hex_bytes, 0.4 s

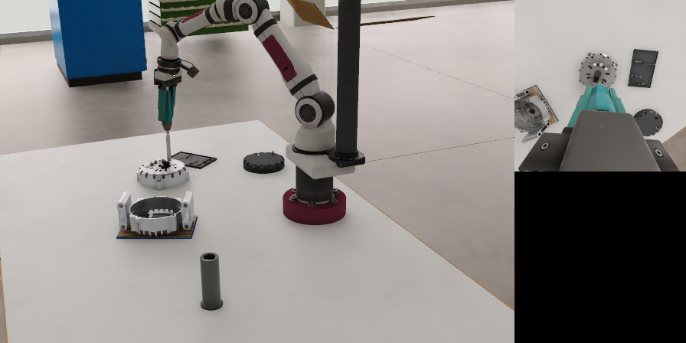R -283 593 1994, -13 99 7, 51 1 86, 31. Camera 1561, -1 36 93, 100 2 0

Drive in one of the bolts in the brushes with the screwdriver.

7F57FD81F800800800BD4
